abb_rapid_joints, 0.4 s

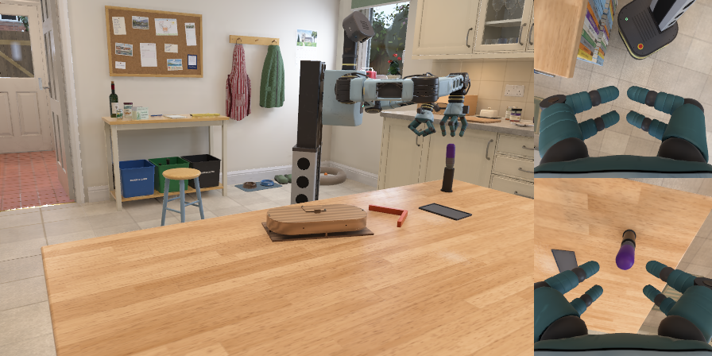R joints 92 21 -85 86 88 -101 10, 493 -69 992, 1 -12 -99, 57 82 -9, 54, tips 19 -35 118, 19 35 118, -19 35 118, -19 -36 118. L joints 34 64 -28 107 92 -103 4, 405 293 932, -17 -30 -94, -87 50 0, 8, tips 19 12 109, 19 -12 109, -19 -12 109, -19 12 109. Torso joints 682. Base. Camera 172 -1887 1228, -24 94 -25, 97 25 2
T_ROB_R: MoveAbsJ [92.1,21.1,-85.4,86.3,88.1,-101.2,9.6], vmax, fine, tool0;
T_ROB_R: g_MoveTo 54.2;
T_ROB_R: Set_thumb [18.6,-35.5,117.9];
T_ROB_R: Set_index [18.6,34.9,117.5];
T_ROB_R: Set_middle [-18.6,35.0,117.6];
T_ROB_R: Set_ring [-18.6,-35.7,118.0];
T_ROB_L: MoveAbsJ [34.2,64.0,-28.3,107.2,92.4,-103.3,3.7], vmax, fine, tool0;
T_ROB_L: g_MoveTo 8.0;
T_ROB_L: Set_thumb [18.6,12.0,108.9];
T_ROB_L: Set_index [18.6,-12.2,108.9];
T_ROB_L: Set_middle [-18.6,-12.0,109.1];
T_ROB_L: Set_ring [-18.6,12.3,109.1];
Set_torso [682.1];
Set_base [0.0,0.0,0.0];

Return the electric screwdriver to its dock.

T_ROB_R: MoveAbsJ [92.5,20.8,-85.4,85.8,88.5,-101.5,9.4], vmax, fine, tool0;
T_ROB_R: g_MoveTo 54.1;
T_ROB_R: Set_thumb [18.7,-36.2,117.3];
T_ROB_R: Set_index [18.6,35.3,117.4];
T_ROB_R: Set_middle [-18.6,35.5,117.4];
T_ROB_R: Set_ring [-18.6,-35.9,118.1];
T_ROB_L: MoveAbsJ [34.0,64.0,-28.4,107.2,92.2,-103.0,3.6], vmax, fine, tool0;
T_ROB_L: g_MoveTo 8.3;
T_ROB_L: Set_thumb [18.6,12.1,109.0];
T_ROB_L: Set_index [18.6,-12.4,109.0];
T_ROB_L: Set_middle [-18.6,-11.6,108.8];
T_ROB_L: Set_ring [-18.6,12.4,108.9];
Set_torso [684.1];
